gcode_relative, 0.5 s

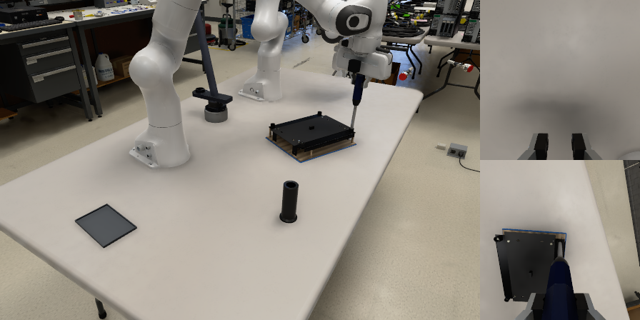R 562 76 996, 0 0 -100, 92 -40 0, 29. L 401 501 891, 0 1 -100, -34 -94 -1, 24. Camera 842 -1113 1375, -47 72 -51, 84 54 -1

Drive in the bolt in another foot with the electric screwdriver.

T1 G91 G1 X0.0 Y-0.1 Z-3.9 A0.0 B0.0 C0.0 S0.0
